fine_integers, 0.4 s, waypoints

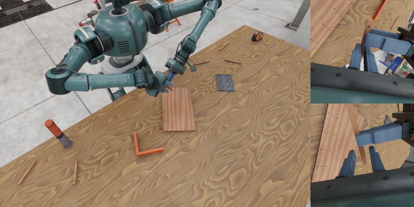R 413 -7 179, 0 71 -71, 0 71 71, 30. L 382 6 179, 1 -71 -70, -1 -70 71, 8. Base. Camera 926 -431 851, -54 35 -76, 62 78 -7
41284,-749,17928,39,-29017,-11985,3040,38210,577,17870,23520,-65,140,833,0,0,0

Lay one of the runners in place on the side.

41254,-5312,20711,-207,-29105,-11734,4852,38198,579,17866,23525,-56,137,0,-8,0,0
